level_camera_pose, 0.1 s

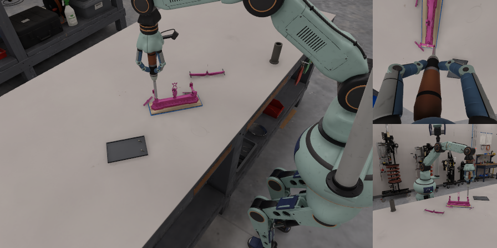R -127 603 854, -2 100 1, -13 1 -99, 22, tips 0 -25 145, 15 7 144, -14 6 144. Base. Camera 836, 0 73 69, 100 1 0
R468651463498600501487501401022t500500500i500500500m500500500 B500500500

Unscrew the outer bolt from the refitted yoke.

R468651463498600501447500415007t499530483i481484485m523477479
